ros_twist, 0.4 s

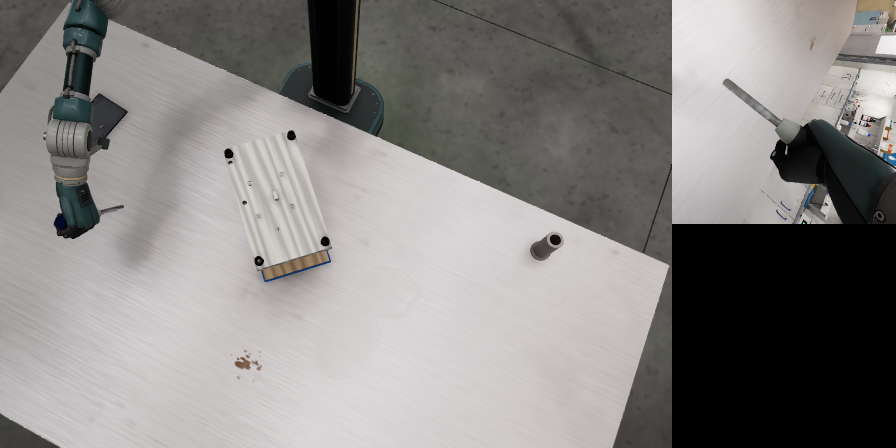R 822 -191 159, 66 -45 -60, 33 89 -30, 0, tips 35 64 102, 20 38 67, 6 37 67, -9 33 62, -22 32 59. Base. Camera 885 477 1310, -28 -13 -95, -44 90 1

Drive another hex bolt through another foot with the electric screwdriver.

twist: {linear: {x: -0.089, y: -0.194, z: -0.105}, angular: {x: 0.14, y: 0.39, z: -0.08}}
gripper: {position: 0.000}
thumb: {thumb_x: 0.000, thumb_y: 0.000, thumb_z: 0.000}
index: {index_x: 0.000, index_y: 0.000, index_z: 0.000}
middle: {middle_x: -0.003, middle_y: -0.003, middle_z: 0.000}
ring: {ring_x: -0.002, ring_y: 0.000, ring_z: -0.002}
little: {little_x: 0.000, little_y: 0.000, little_z: 0.000}
cmd_vel: {linear: {x: 0.000, y: 0.000}, angular: {z: 0.000}}
